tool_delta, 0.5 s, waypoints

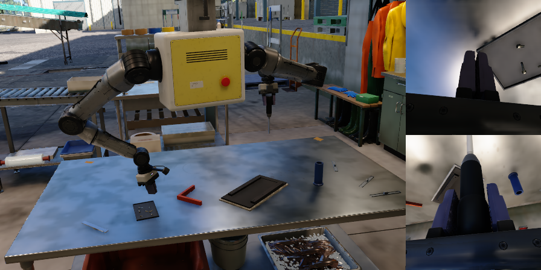R 331 477 1986, 3 97 -22, 100 -2 7, 35. L -270 763 1574, 19 98 3, -47 12 -88, 2. Base. Camera 819, -2 31 95, 100 5 0

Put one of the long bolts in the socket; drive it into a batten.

R471321482513502547465 L510347474531460541502 B500500500
